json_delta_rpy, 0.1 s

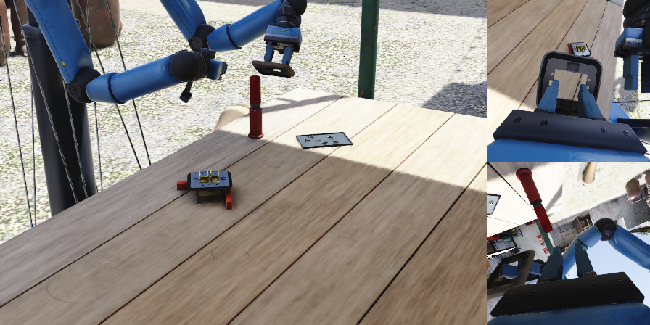R 467 49 247, -22 94 -26, -96 -17 20, 27. L 605 123 244, 15 -75 -64, -97 -23 5, 39. Base. Camera 1514 -1451 740, -50 77 -39, 84 53 -2

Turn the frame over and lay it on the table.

{"right": {"position": {"x": -3.5, "y": 2.9, "z": 1.7}, "rotation": {"roll": 2.0, "pitch": 0.4, "yaw": 0.7}}, "left": {"position": {"x": -18.6, "y": 7.4, "z": 9.7}, "rotation": {"roll": -6.1, "pitch": -0.4, "yaw": 0.9}, "grip": 0.51}}
